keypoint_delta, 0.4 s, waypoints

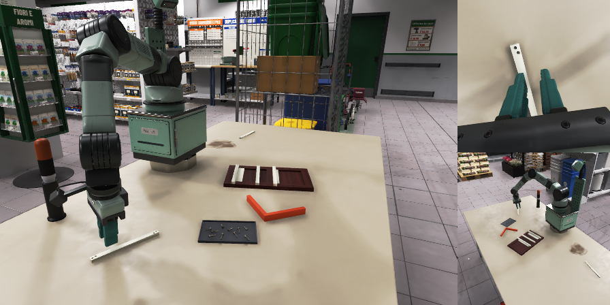R -280 408 600, -11 98 14, -64 -18 74, 22. Camera 450, 0 32 95, 100 0 0

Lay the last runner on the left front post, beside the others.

R505513494497500500496499499
